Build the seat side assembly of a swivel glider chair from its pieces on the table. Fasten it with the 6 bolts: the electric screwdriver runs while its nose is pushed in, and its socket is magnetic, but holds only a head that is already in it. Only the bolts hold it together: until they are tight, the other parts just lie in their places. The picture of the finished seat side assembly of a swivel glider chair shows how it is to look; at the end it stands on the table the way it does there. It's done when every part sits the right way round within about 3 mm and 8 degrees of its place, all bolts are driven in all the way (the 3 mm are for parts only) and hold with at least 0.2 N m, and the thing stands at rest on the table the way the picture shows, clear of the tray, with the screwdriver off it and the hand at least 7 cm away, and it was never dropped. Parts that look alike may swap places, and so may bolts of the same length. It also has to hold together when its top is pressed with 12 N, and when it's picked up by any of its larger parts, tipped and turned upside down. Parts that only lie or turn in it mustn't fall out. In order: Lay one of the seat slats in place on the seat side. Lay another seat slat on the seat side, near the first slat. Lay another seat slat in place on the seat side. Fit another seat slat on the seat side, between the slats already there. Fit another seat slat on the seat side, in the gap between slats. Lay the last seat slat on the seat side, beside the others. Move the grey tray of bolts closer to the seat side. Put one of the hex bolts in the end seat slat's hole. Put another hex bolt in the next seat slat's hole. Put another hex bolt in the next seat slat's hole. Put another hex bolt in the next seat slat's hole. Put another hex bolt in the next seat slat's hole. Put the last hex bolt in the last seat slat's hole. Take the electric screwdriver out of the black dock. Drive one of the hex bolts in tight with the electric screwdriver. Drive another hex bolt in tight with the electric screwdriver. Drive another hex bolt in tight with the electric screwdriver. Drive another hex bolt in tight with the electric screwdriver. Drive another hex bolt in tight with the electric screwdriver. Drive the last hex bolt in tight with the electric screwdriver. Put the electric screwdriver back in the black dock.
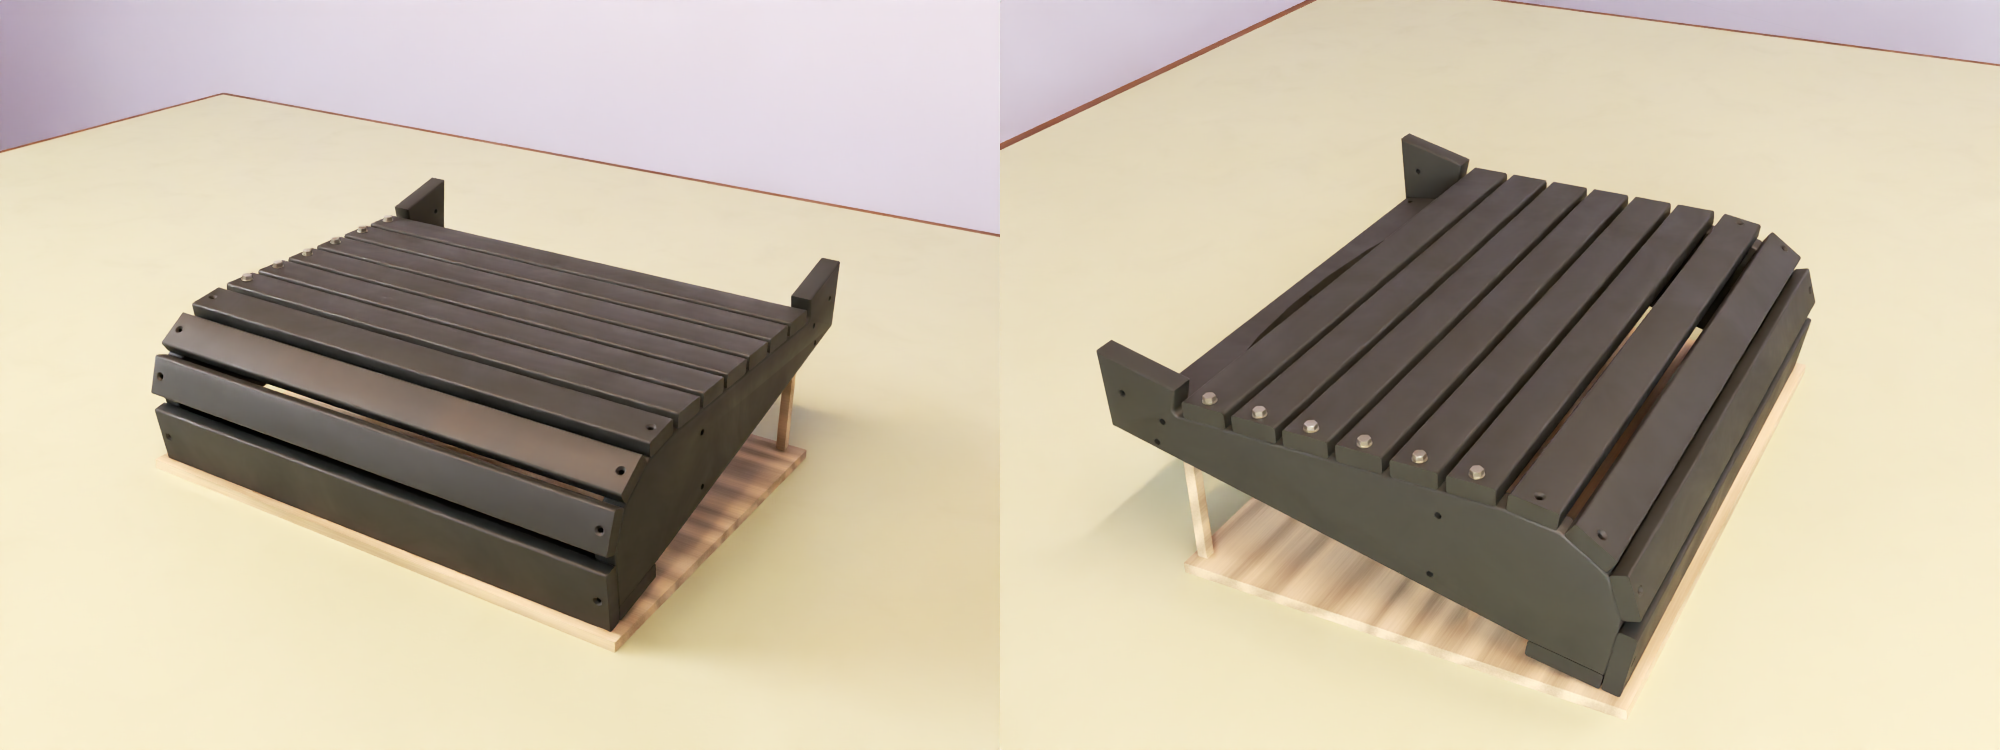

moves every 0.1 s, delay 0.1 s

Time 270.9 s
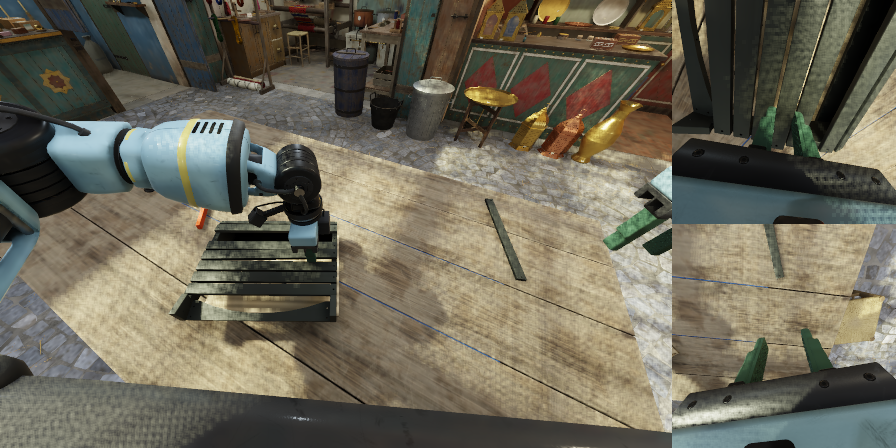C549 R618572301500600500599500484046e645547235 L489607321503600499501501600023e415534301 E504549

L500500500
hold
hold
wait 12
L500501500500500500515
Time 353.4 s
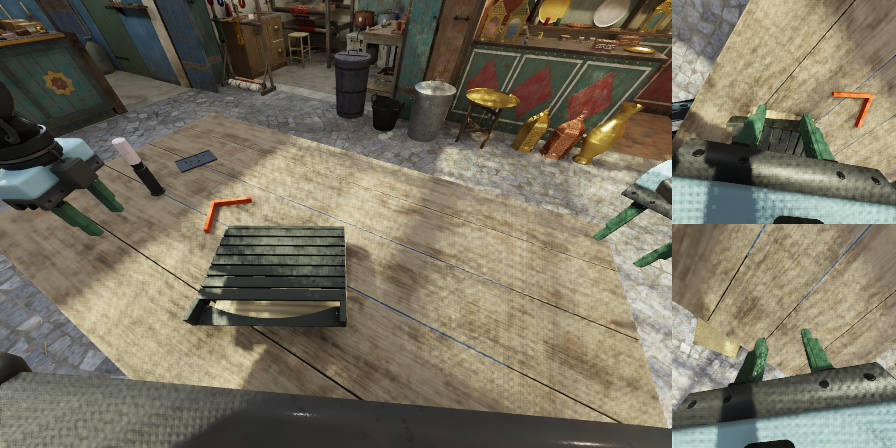C549 R617576302500600500456500590046e645549236 L399576317500600500501500600046e361531250 E504549

B507517500
B508519500
B510521500
L500500501 B511522500
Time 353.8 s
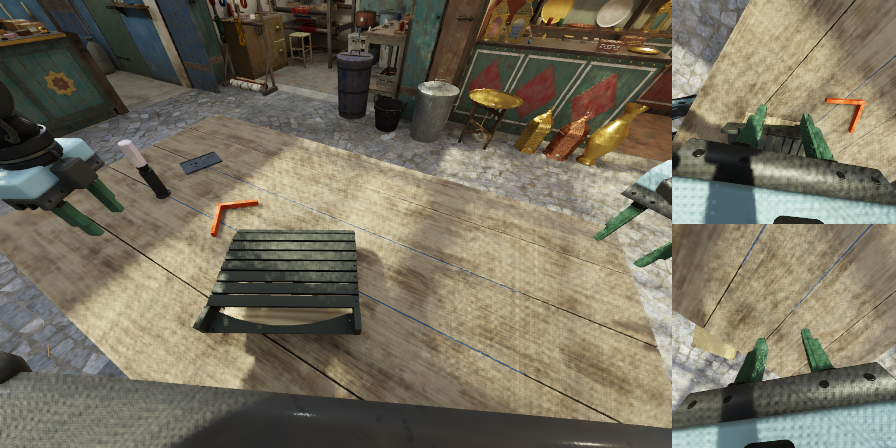C549 R617576302500600500456500590046e645549236 L399576317500600501501499600046e361531251 E504549

B511523500
B511525500
B512527500
B512528500
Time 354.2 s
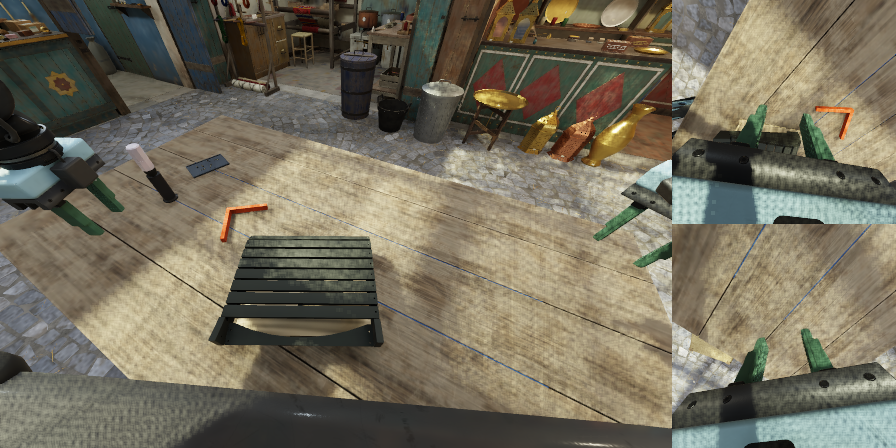C549 R617576302500600500456500590046e644549236 L399576317500600500501500600046e361531250 E504549

B513529500
B514530500
B515531500
B515533500
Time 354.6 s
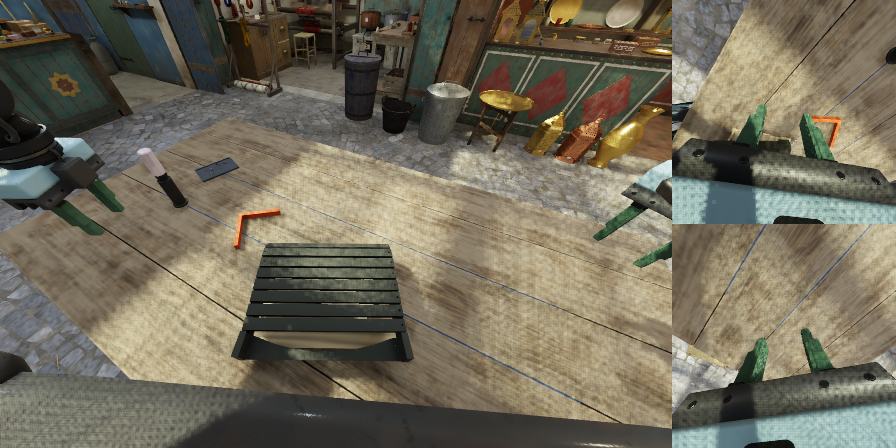C549 R617576302500600500456500590046e645549236 L399576317500600501501499600046e361531251 E504549

B515534500
B516535500
B516536500
B517537500
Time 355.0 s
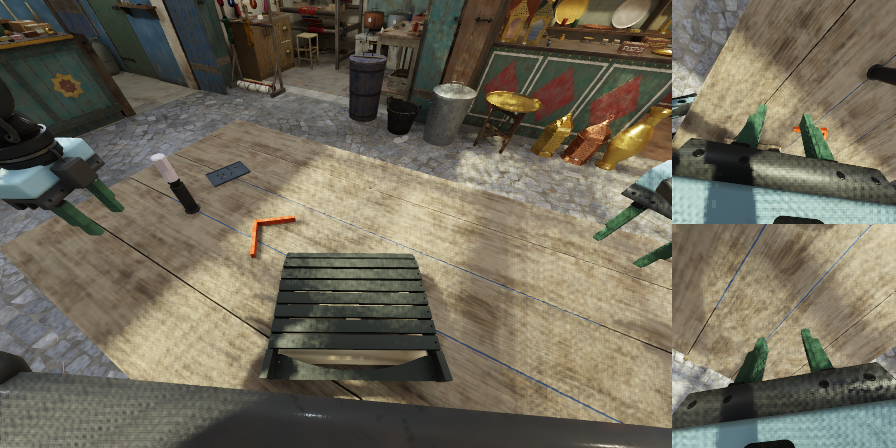C549 R617576302500600500456500590046e645549236 L399576318500600501501499600046e361531251 E504549

B517537500
B517538500
B518539500
B518539500
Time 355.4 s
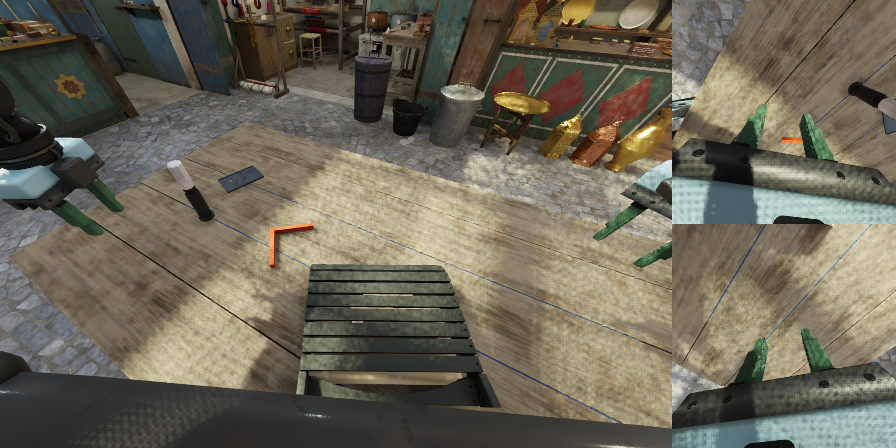C549 R617576302500600500456500590046e645549236 L399576317500600500501500600046e361531250 E504549

B518540500
B518541500
B519541500
B519541500
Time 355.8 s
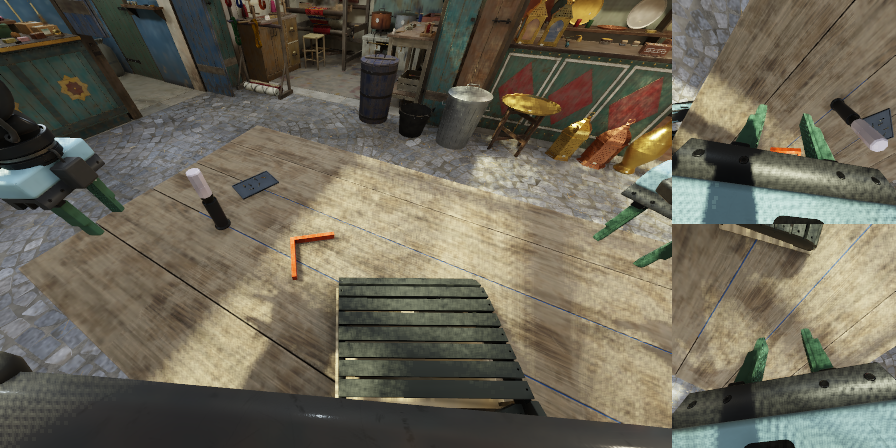C549 R617576302500600500456500590046e645549236 L399576317500600500501500600046e361531250 E504549

B519541500
B519541500
B519542500
B519542500
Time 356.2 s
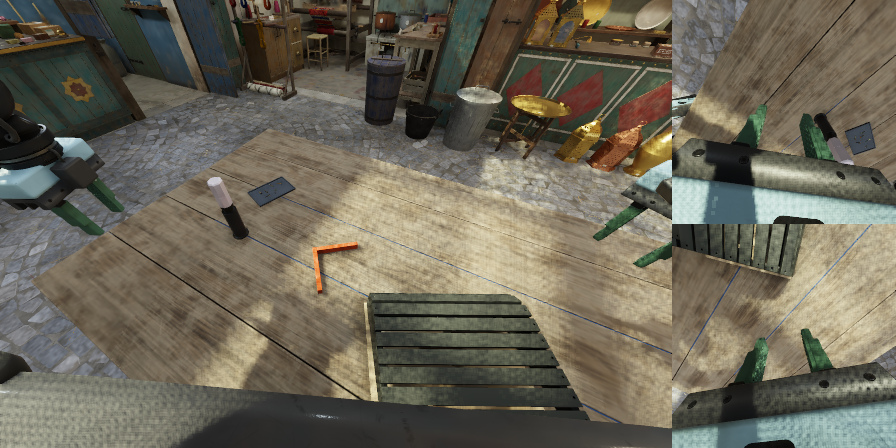C549 R617576302500600500456500590046e645549236 L399576317500600500501500600046e361531250 E504549

B519541500
B519541500
B518541500
B518541499
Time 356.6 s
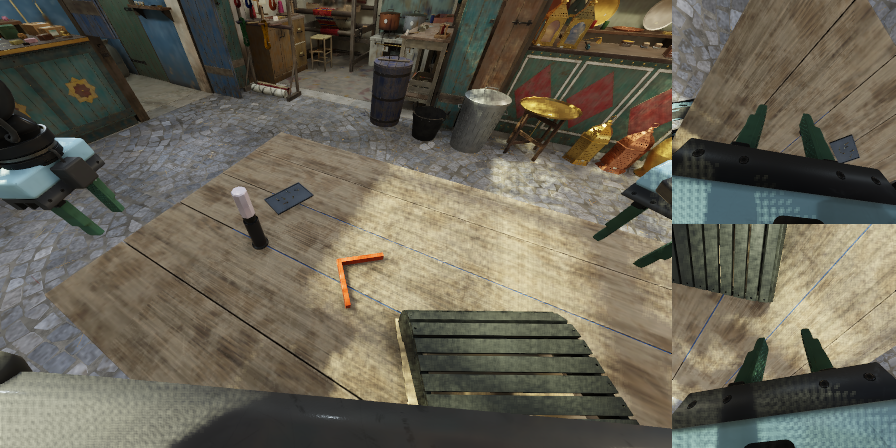C549 R617576302500600500457500590046e645549236 L399576317500600500501500600046e361531250 E504549

B519541500
B519540500
B518539500
B517539500
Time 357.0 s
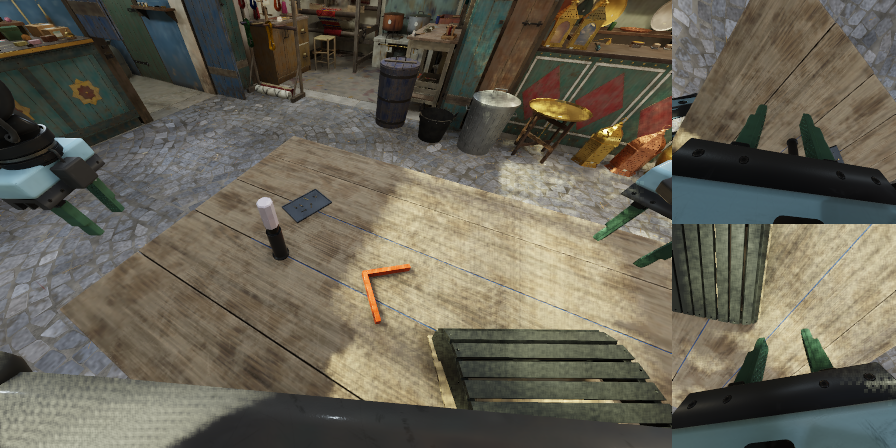C549 R617576302500600500456500590046e645549236 L399576317500600500501500600046e361531250 E504549

B517538500
B517537500
B517537500
B516536500
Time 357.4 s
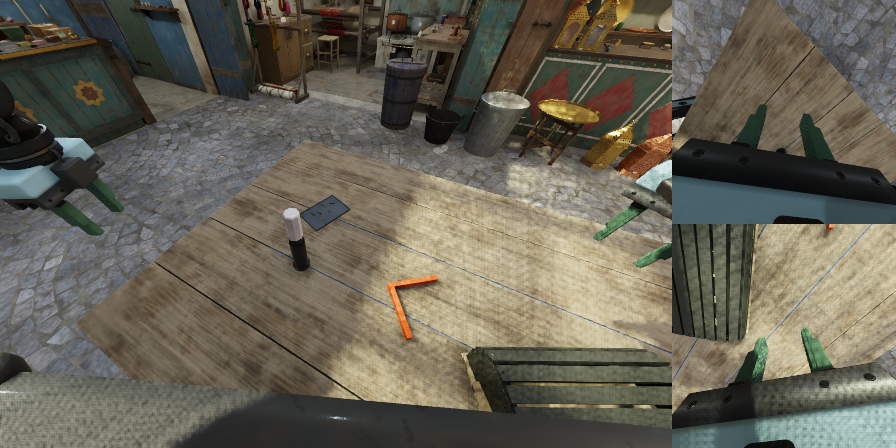C549 R617576302500600500456500590046e645549236 L399576318500600501501499600046e361531251 E504549

B516535500
B516534500
B515533500
B514531500
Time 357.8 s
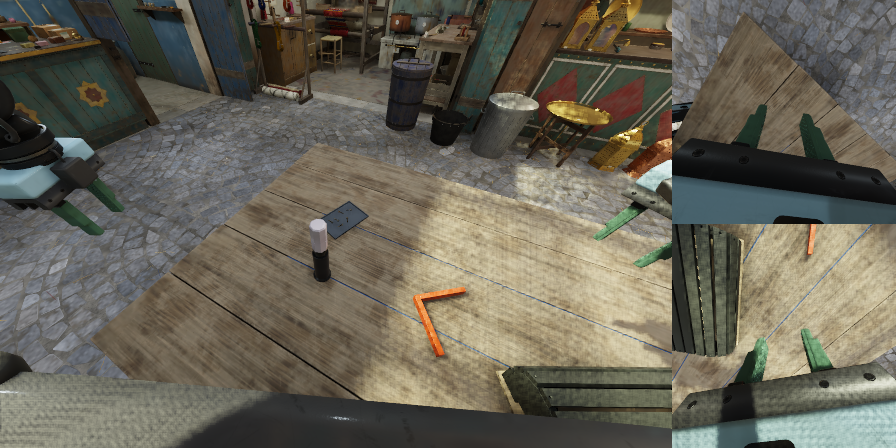C549 R617576302500600500456500590046e645549236 L399576318500600501501499600046e361531251 E504549

B514530500
B513529500
B513528500
B512527500
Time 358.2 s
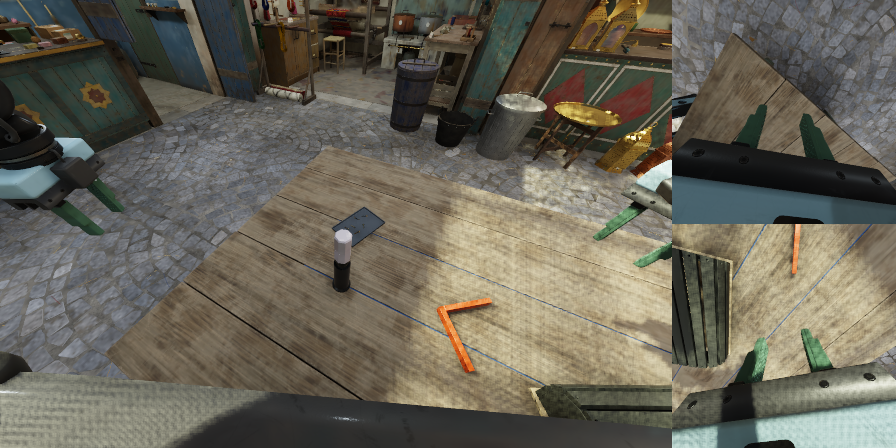C549 R617576302500600500456500590046e645549236 L399576317500600500501500600046e361531250 E504549

B511525500
B511523500
B510522500
B509521500
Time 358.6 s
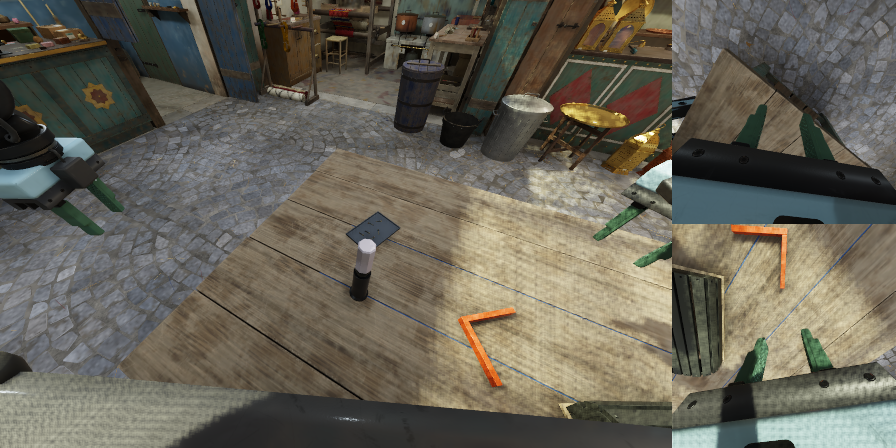C549 R617576302500600500457500590046e645549236 L399576318500600500501500600046e361531251 E504549

B509519500
B508517500
B507516500
B506514500
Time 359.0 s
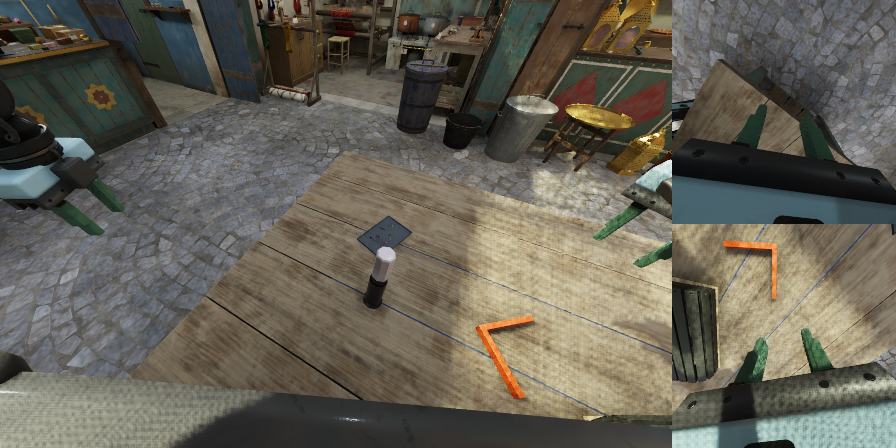C549 R618576302500600500457500590046e645549236 L399576317500600500501500600046e361531250 E504549

B506512500
B505511500
B504509500
B503507500
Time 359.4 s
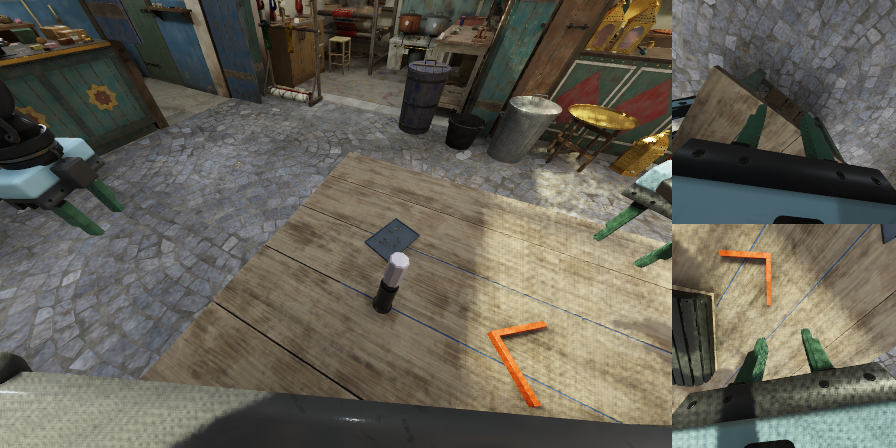C549 R617576302500600500456500590046e645549236 L399576317500600500501500600046e361531250 E504549

B503505500
B502504500
hold
hold
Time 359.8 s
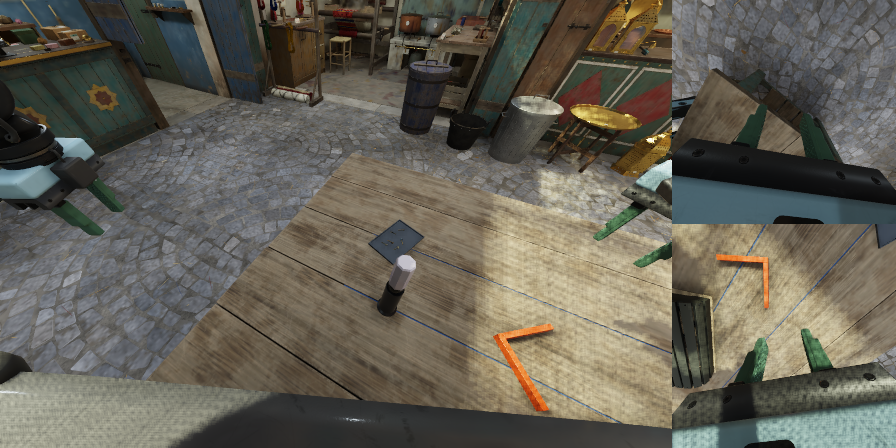C549 R617576302500600500456500590046e645549236 L399576317500600500501500600046e361531250 E504549

hold
hold
hold
hold
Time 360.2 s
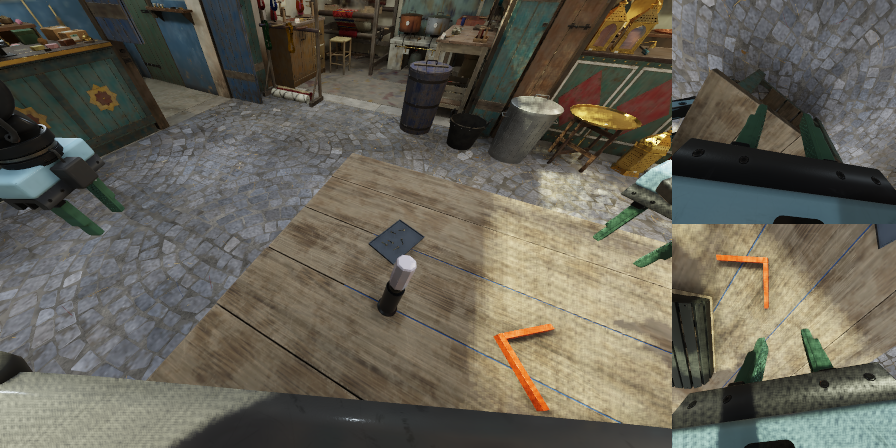C549 R617576302500600500456500590046e645549236 L399576317500600500501500600046e361531251 E504549

hold
hold
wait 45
R500500500500500500540
R497502502500500500540
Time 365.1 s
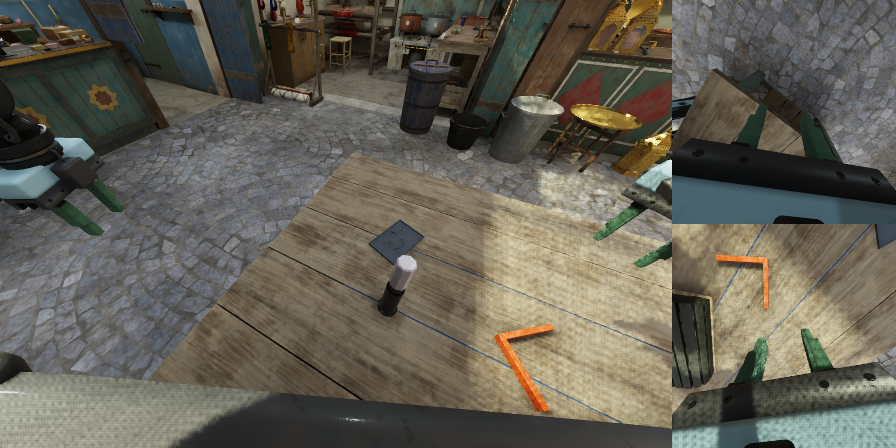C549 R617576302500600500456500590046e645549236 L399576317500600500501500600046e361531250 E504549

R492506506500499500540
R484512512500498500540e496504514
R476517517500497500529
R469522522500497500500e489509527
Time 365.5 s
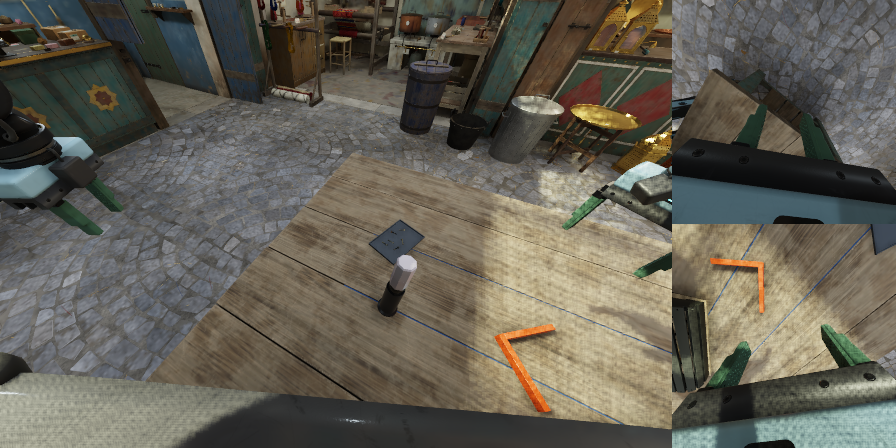C549 R613578305500600500455500589103e644549238 L399575317500600500501500600046e361530250 E504549

R465525526500497500500
R463528527500496500500
R462529526500496500500
R462527526501496500500
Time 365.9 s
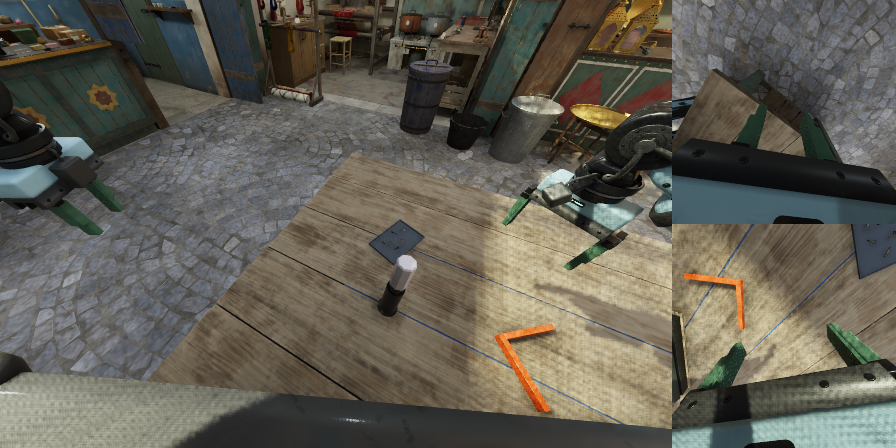C549 R598590316500600499450501587110e638555252 L399575317500600500501500600046e361530250 E504549

R463526527501496500500
R463526527500496500500
R463527526500496500500
R463527526500496500500
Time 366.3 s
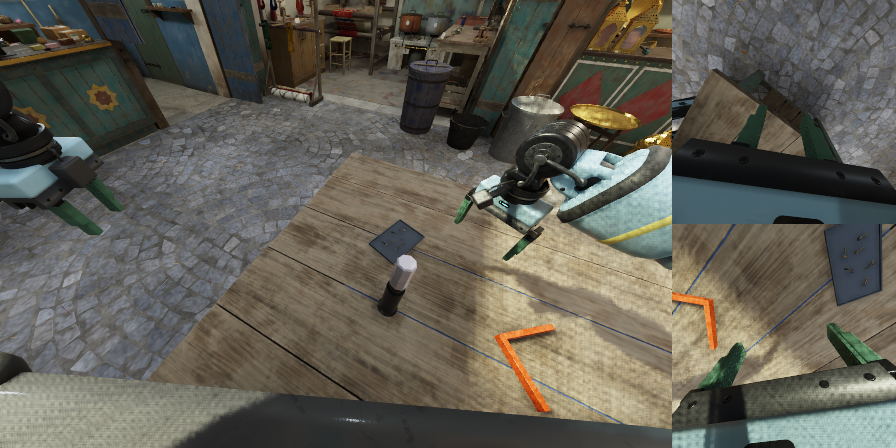C549 R581601328500600499445501583110e627562265 L399575317500600500501500600046e361530250 E504549

R463527526501496500500
R463526527501496500500
R463526527501496500500
R463526527501496500500
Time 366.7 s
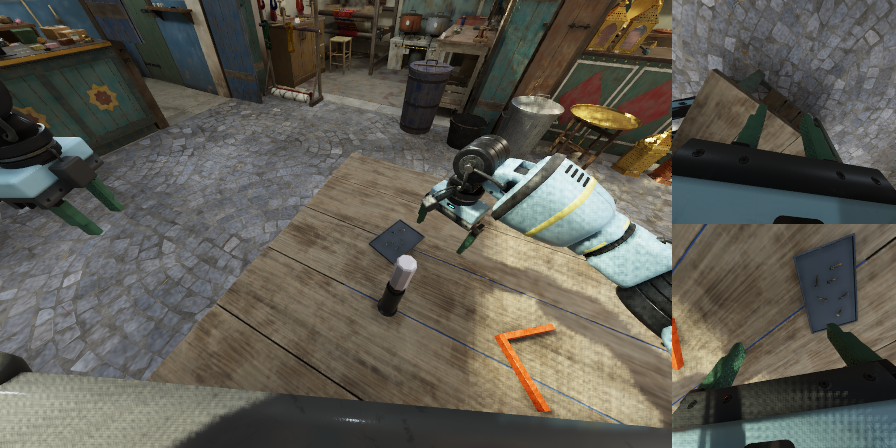C549 R565613339500600499440501580110e613567277 L399575317500600500501500600046e361530250 E504549

R464527526500496500500
R469525522500497501500
R476523517501497500500
R485518511
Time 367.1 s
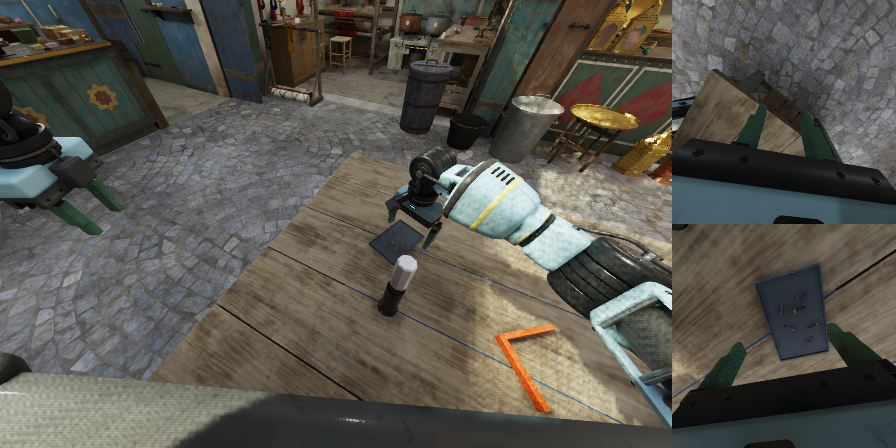C549 R551624349500600499436501577110e596570285 L399575317500600500501500600046e361530250 E504549

R493512506
R498506502
hold
R500500500
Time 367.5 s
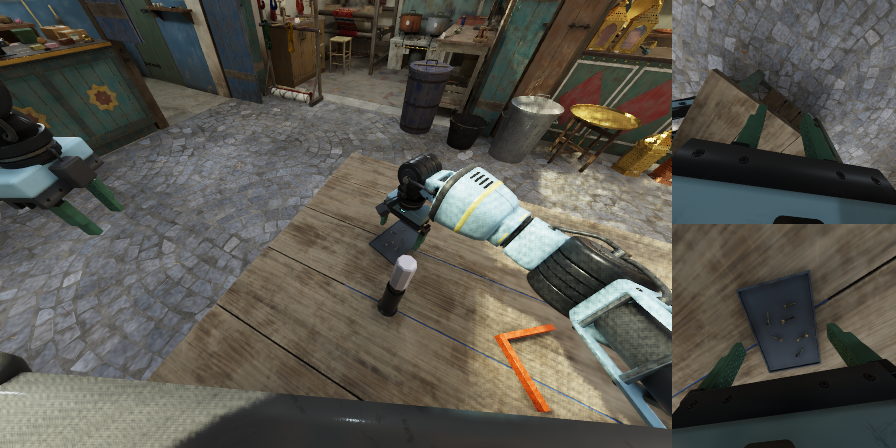C549 R548629351500600500435501576110e590572287 L399575317500600500501500600046e361530250 E504549

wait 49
R500501500
R500503500
R500505501
R500506501
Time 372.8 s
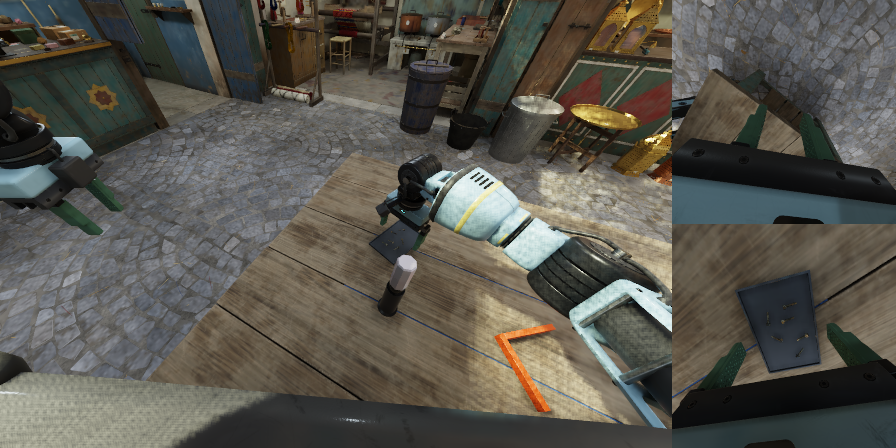C549 R548629351500600500435500576110e590572287 L399575317500600500501500600046e361531250 E504549

R500506501
R501506501500499500500
R501506501
R500506500
